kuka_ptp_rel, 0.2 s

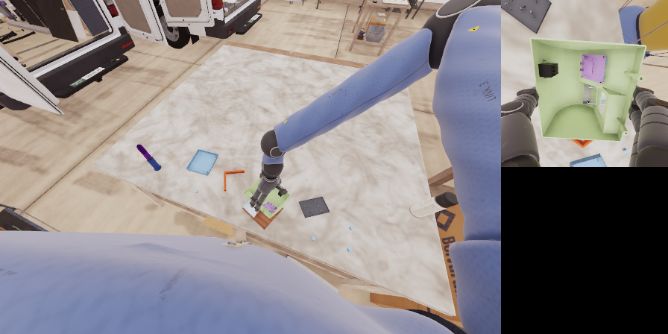R joints 100 0 -130 123 -50 -12 48, 462 73 169, 1 0 -100, -92 39 -1, 147, tips 0 -85 177, 15 85 178, -15 85 178. Torso joints 885. Base. Head 21 57. Camera 123 23 928, 51 20 -84, 37 -93 0

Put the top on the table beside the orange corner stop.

PTP_REL {A1 0.17, A2 -0.01, A3 0.18, A4 0.16, A5 -0.11, A6 0.13, A7 0.18}
GRIP(132.4)
